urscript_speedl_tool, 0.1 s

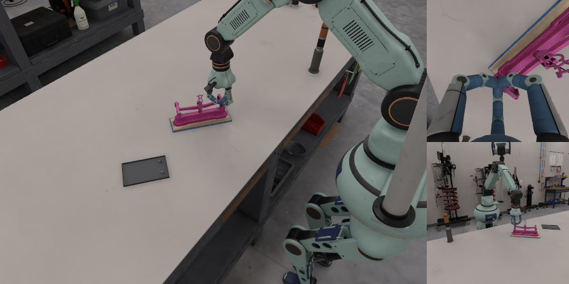R 31 754 907, 5 100 -6, -50 8 86, 0, tips 0 -6 132, 5 2 132, -5 3 131. Base. Camera 836, 0 73 69, 100 1 0

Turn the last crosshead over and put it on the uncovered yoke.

speedl(in_tool([0.000, 0.000, 0.000, 0.00, 0.00, 0.00]), a=5)
rq_move(255)
set_thumb([0.000, 0.000, 0.000])
set_index([0.000, 0.000, 0.000])
set_middle([0.000, 0.000, 0.000])
set_base([0.000, 0.000, 0.00])
